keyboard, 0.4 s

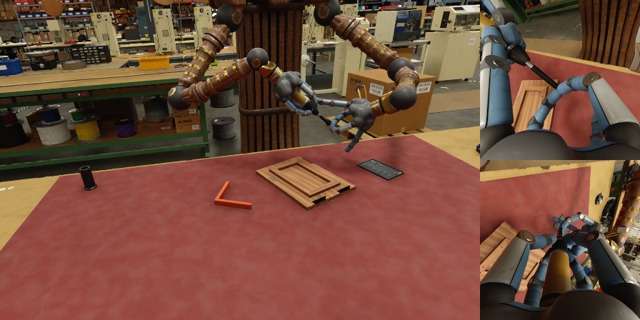R 263 348 1145, 73 69 -1, 45 -49 -74, 25, tips 0 -23 179, 22 -1 178, 0 22 178, -22 -1 179. L 351 432 1141, -71 51 48, 42 -24 87, 0, tips 0 7 162, 132 0 169, 0 -8 163, -131 0 169. Base. Camera 589, -2 44 90, 100 5 0

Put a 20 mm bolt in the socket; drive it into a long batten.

R> x15 ring -1 0 1 L> d1 i2 e2 B 0 0 -0.1
